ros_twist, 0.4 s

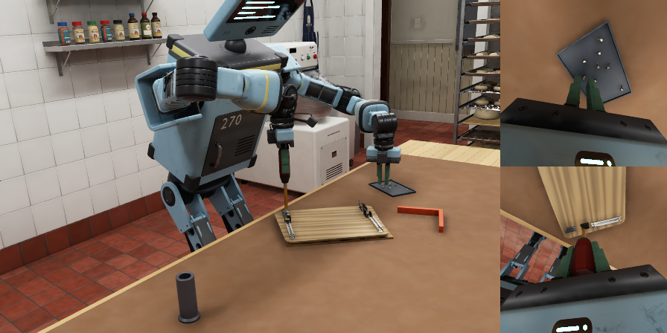R 363 -105 947, 0 1 -100, 69 -72 0, 30. L 460 340 792, 1 0 -100, 95 30 0, 12. Base. Camera 1174 -1157 1352, -64 71 -29, 75 65 -6

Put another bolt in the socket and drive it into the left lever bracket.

right_twist: {linear: {x: 0.000, y: 0.000, z: 0.000}, angular: {x: 0.00, y: 0.00, z: 0.00}}
right_gripper: {position: 0.000}
left_twist: {linear: {x: -0.010, y: 0.027, z: -0.030}, angular: {x: 0.00, y: 0.00, z: -0.01}}
left_gripper: {position: 0.012}
cmd_vel: {linear: {x: 0.000, y: 0.000}, angular: {z: 0.000}}
